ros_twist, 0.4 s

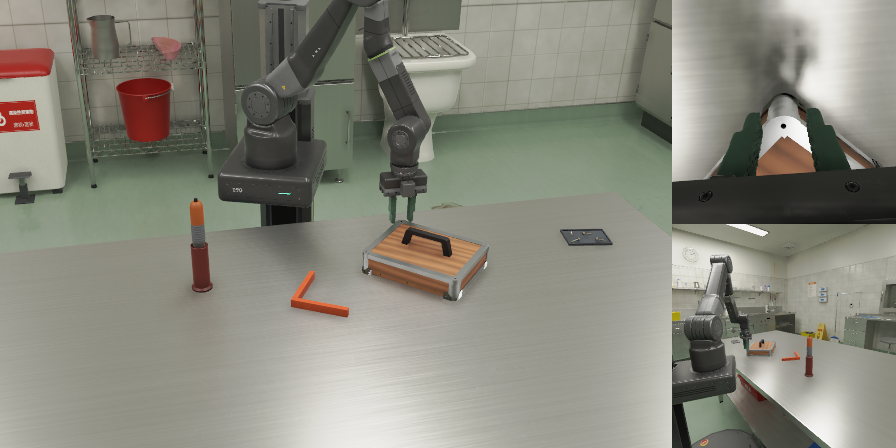R 250 377 66, -1 0 -100, -38 93 0, 36. Base. Camera 2076 449 1005, -88 -11 -47, -14 99 1

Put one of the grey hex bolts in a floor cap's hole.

twist: {linear: {x: 0.000, y: -0.005, z: 0.045}, angular: {x: 0.00, y: 0.00, z: 0.00}}
gripper: {position: 0.036}
cmd_vel: {linear: {x: 0.000, y: 0.000}, angular: {z: 0.000}}
